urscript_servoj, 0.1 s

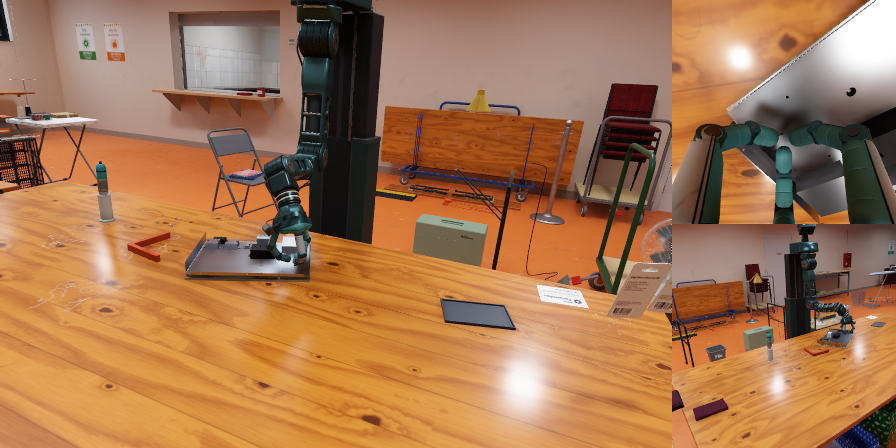R joints -14 -1 100 31 -70 135, 398 142 25, -3 5 -100, -54 -84 -3, 14, tips 0 -16 136, 13 8 136, -13 8 136. Torso joints 715. Base. Camera 1225 714 494, -83 -45 -34, -49 87 5
servoj([-0.2406, -0.0140, 1.7416, 0.5416, -1.2292, 2.3534])
rq_move(231)
set_thumb([0.000, -0.016, 0.136])
set_index([0.013, 0.008, 0.136])
set_middle([-0.013, 0.008, 0.136])
set_torso([0.715])
set_base([0.000, 0.000, 0.0000])

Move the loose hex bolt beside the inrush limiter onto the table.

servoj([-0.2387, -0.0133, 1.6989, 0.5522, -1.1946, 2.3312])
rq_move(229)
set_thumb([0.000, -0.015, 0.136])
set_base([0.000, 0.000, -0.0001])
